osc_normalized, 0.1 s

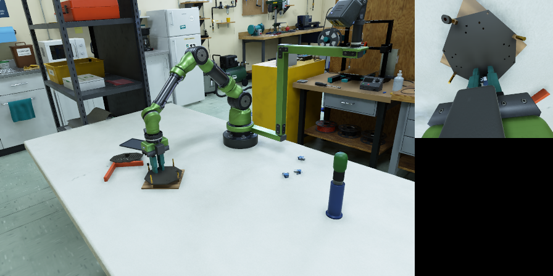R 464 5 37, 0 -1 -100, 100 0 0, 20. Camera 946 965 590, -56 -73 -38, -77 63 -6

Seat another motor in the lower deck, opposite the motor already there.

[0.001, 0.007, 0.050, 0.000, 0.000, 0.000, 0.58]
